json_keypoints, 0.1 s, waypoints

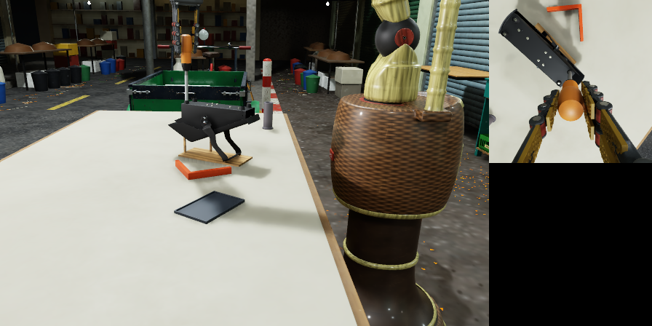R 677 16 351, 5 -2 -100, 91 41 3, 36. Base. Camera 457 1288 400, 3 -95 -31, -100 -3 1
{"arm": {"points": [671.2, 18.5, 470.8, 651.2, 4.3, 350.1, 702.2, 27.1, 351.8]}, "base": [0.0, 0.0, 0.000]}

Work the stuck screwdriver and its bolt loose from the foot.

{"arm": {"points": [672.1, 18.4, 473.4, 658.9, 7.3, 352.9, 695.8, 23.9, 354.2]}, "base": [-0.1, -0.9, 0.000]}
